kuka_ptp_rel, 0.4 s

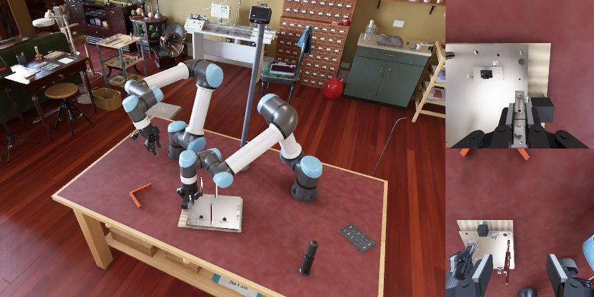R joints -19 -21 112 79 74 -130, 395 -325 302, -12 32 -94, -94 -34 0, 62. L joints 37 28 89 116 90 -123, 492 -81 120, 0 0 -100, 34 -94 0, 11. Camera 1371 488 1252, -72 -33 -61, -42 91 2

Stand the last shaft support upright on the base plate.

L: PTP_REL {A1 0.14, A2 1.74, A3 2.03, A4 4.11, A5 0.39, A6 0.13}
L: GRIP(5.5)
